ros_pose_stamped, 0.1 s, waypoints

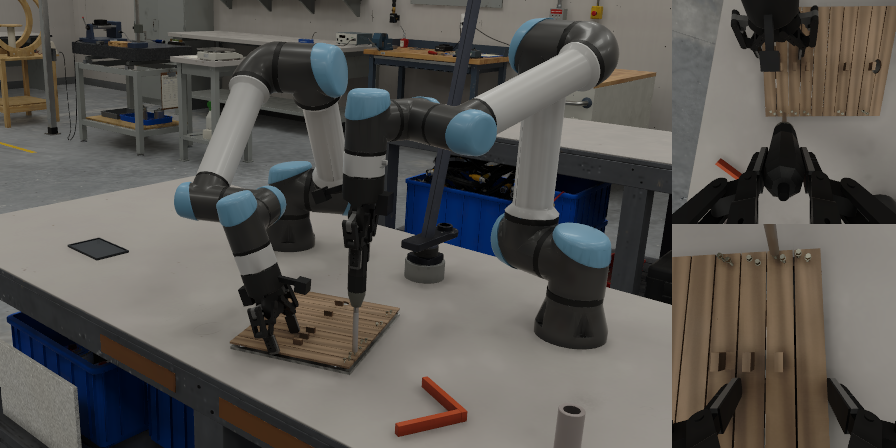R 545 45 30, -17 30 -94, 94 32 -6, 85. L 487 182 227, 1 -1 -100, -95 -32 0, 35. Camera 1555 1042 698, -72 -62 -29, -66 75 3
right_pose: {position: {x: 0.5446, y: 0.0447, z: 0.0298}, orientation: {x: -0.577, y: -0.797, z: -0.075, w: 0.160}}
right_gripper: {position: 0.0854}
left_pose: {position: {x: 0.4871, y: 0.1819, z: 0.2267}, orientation: {x: 0.812, y: -0.583, z: 0.005, w: 0.002}}
left_gripper: {position: 0.0347}

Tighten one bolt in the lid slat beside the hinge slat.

right_pose: {position: {x: 0.5447, y: 0.0448, z: 0.0274}, orientation: {x: -0.576, y: -0.798, z: -0.078, w: 0.158}}
left_pose: {position: {x: 0.4854, y: 0.1831, z: 0.2267}, orientation: {x: 0.814, y: -0.581, z: 0.006, w: -0.002}}
left_gripper: {position: 0.0249}
